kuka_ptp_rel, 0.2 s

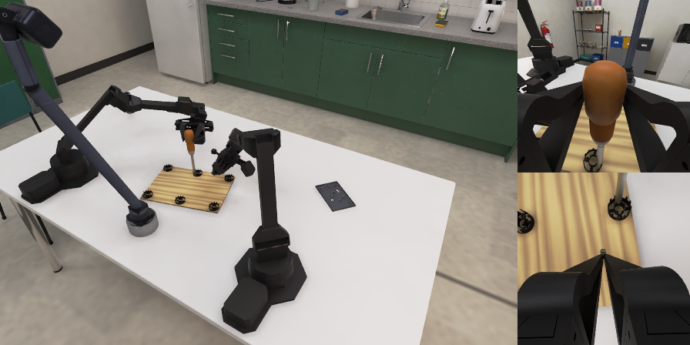R joints 46 18 105 39 45 98, 313 -78 817, -12 51 -85, 98 22 -1, 2. L joints 40 49 56 76 112 70, 306 30 937, -90 -43 -12, -43 90 -2, 37. Camera -491 -757 1633, 68 40 -62, 52 -86 0

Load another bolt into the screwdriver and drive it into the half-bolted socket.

R: PTP_REL {A1 2.22, A2 3.00, A3 -0.54, A4 2.11, A5 -2.16, A6 -1.62}
R: GRIP(0.0)
L: GRIP(32.4)
